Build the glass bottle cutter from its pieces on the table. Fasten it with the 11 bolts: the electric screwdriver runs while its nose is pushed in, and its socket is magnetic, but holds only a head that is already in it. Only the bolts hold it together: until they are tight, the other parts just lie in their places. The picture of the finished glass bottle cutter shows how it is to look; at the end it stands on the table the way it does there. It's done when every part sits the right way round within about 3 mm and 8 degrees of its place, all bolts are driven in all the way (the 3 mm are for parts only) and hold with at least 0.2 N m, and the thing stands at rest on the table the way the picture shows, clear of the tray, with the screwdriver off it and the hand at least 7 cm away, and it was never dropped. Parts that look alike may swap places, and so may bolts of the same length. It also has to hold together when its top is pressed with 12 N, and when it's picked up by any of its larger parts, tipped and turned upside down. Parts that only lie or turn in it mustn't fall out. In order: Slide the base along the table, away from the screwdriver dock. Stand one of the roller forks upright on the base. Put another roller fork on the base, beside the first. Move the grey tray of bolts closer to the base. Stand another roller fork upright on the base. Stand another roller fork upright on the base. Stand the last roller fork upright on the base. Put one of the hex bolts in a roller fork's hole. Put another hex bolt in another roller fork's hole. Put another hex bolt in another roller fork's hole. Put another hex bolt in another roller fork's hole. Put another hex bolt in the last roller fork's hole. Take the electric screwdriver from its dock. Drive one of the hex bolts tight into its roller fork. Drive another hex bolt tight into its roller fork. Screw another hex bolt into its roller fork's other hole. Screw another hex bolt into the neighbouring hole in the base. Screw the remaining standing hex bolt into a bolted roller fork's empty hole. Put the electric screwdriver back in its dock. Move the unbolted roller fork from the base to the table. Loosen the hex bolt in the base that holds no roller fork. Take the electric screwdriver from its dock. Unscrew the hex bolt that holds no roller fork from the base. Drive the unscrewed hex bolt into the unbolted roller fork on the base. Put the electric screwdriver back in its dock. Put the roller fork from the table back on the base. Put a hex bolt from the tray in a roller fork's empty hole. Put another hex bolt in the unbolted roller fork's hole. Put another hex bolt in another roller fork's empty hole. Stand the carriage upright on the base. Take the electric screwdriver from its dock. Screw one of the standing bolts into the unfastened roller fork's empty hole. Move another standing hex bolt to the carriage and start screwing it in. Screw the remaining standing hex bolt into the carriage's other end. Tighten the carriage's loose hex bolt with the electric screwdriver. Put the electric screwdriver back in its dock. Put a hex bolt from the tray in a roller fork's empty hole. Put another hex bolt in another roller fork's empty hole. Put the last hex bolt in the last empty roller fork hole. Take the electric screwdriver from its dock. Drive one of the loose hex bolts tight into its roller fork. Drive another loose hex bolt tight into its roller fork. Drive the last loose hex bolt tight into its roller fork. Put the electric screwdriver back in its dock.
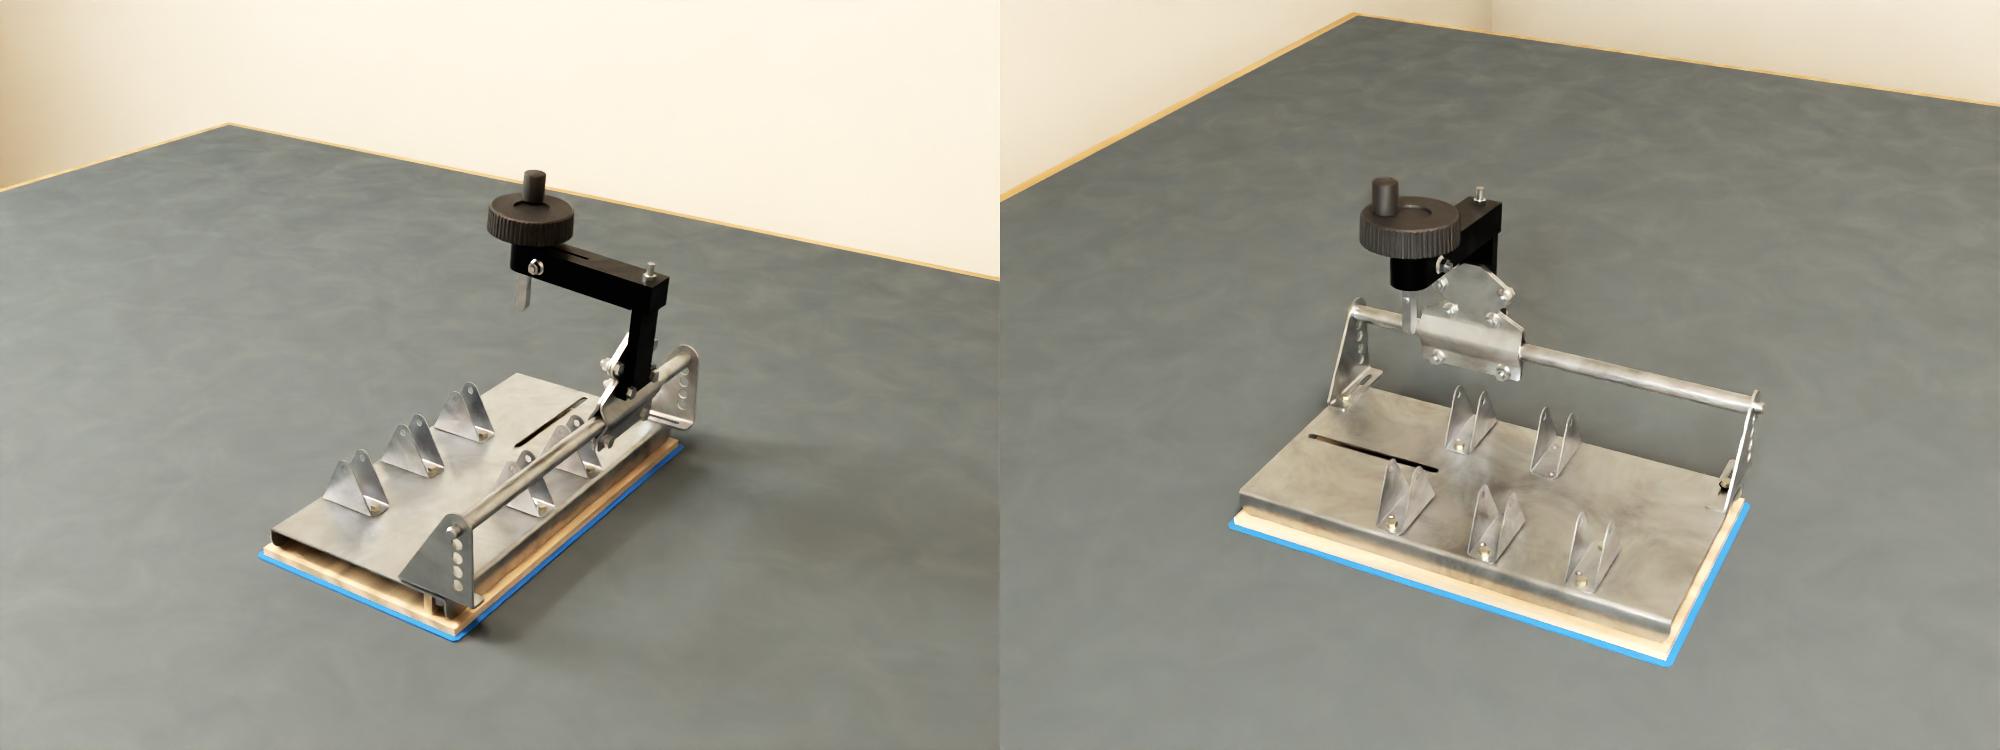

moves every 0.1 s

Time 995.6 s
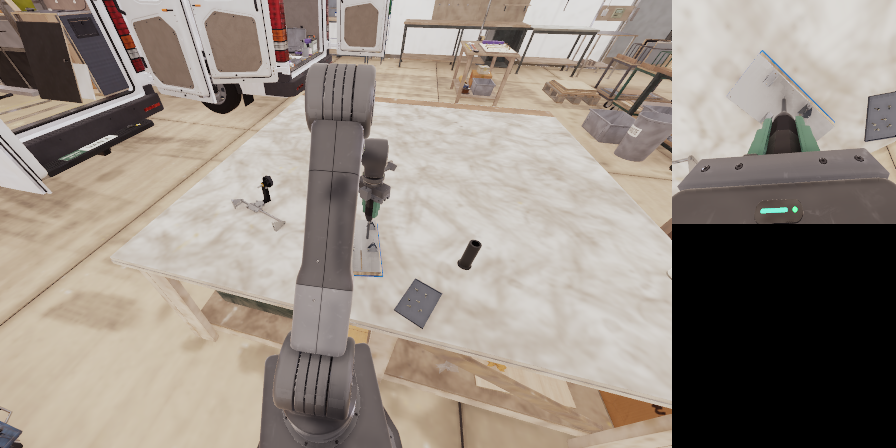C543 R529649421502600499571498430032e501534353

hold
hold
hold
hold
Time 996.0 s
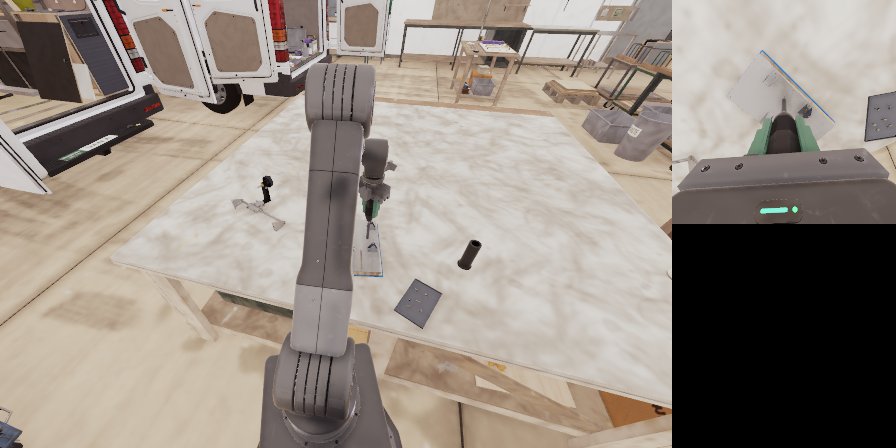C543 R529649421502600499571498430032e501534353

hold
hold
hold
hold
